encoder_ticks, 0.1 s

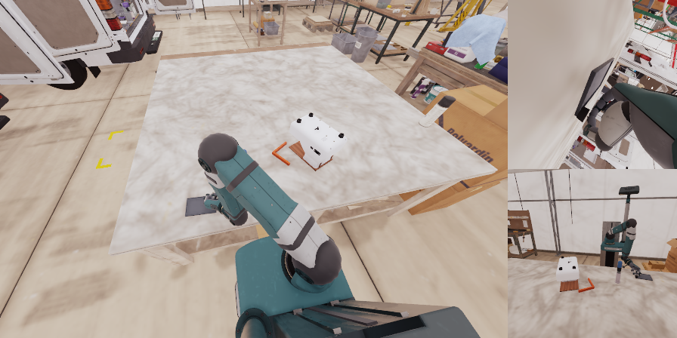R joints -40 56 134 -80 -81, 453 292 30, 93 1 -36, -5 99 -10, 0, tips 18 41 106, 19 53 108, 7 45 63. Torso joints 605. Base. Camera 13 161 788, 59 -10 -80, -17 -99 0
1590,2687,3572,1136,1121,0,18,41,106,19,53,108,7,45,63,605,0,0,2048

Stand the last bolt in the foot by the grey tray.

1590,2669,3581,1149,1135,0,18,44,104,19,51,106,7,44,63,605,0,0,2048
